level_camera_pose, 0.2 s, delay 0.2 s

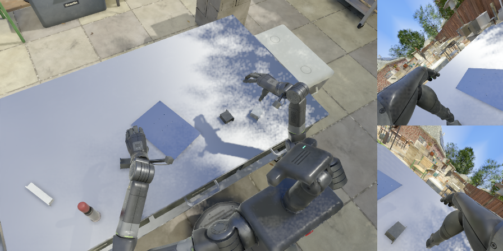R 350 987 771, -30 91 29, -64 -42 64, 96, tips 15 -12 123, 21 106 124, 4 106 125, -13 107 122, -28 104 102. L -151 987 480, -11 91 41, 23 42 -88, 96, tips 15 12 123, 21 -106 124, 4 -106 125, -13 -107 122, -28 -104 102. Base. Camera 1244, 4 87 50, 100 -4 0
R587747443470591529436458564096t500500500i500500500m500500500r500500500l500500500 L462747370489591541523542412096t500500500i500500500m500500500r500500500l500500500 B500500500

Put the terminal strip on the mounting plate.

B500562500
